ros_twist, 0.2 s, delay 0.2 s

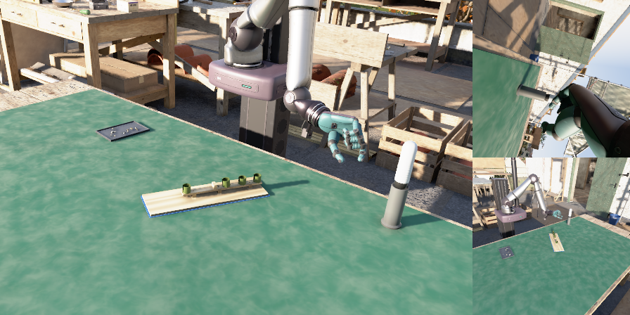R 323 545 127, 70 59 -39, -60 79 12, 18, tips 15 23 124, 15 70 125, 7 43 74, -10 40 66, -21 39 59. Base. Camera 1290 919 604, -71 -54 -44, -62 78 5

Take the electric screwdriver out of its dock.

twist: {linear: {x: -0.066, y: 0.123, z: 0.002}, angular: {x: 0.16, y: -0.60, z: 0.05}}
gripper: {position: 0.018}
thumb: {thumb_x: 0.000, thumb_y: 0.000, thumb_z: 0.000}
index: {index_x: 0.000, index_y: 0.000, index_z: 0.000}
middle: {middle_x: 0.000, middle_y: 0.000, middle_z: 0.000}
ring: {ring_x: 0.000, ring_y: 0.000, ring_z: 0.000}
little: {little_x: 0.000, little_y: 0.000, little_z: 0.000}
cmd_vel: {linear: {x: 0.000, y: 0.000}, angular: {z: 0.00}}
